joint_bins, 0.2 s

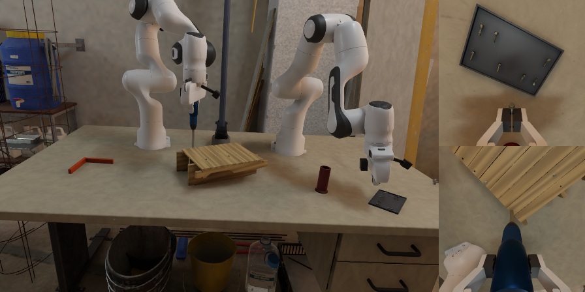R joints 19 -29 21 155 13 53 -45, 342 -124 268, 0 -1 -100, 97 -25 0, 37. L joints -9 22 -12 137 -9 16 -119, 540 557 76, 5 15 -99, 96 -29 0, 2. Camera 1473 -35 515, -94 2 -33, 0 100 5

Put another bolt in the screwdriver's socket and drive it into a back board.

128 128 128 128 128 128 128 86 176 122 92 131 105 142 210 1
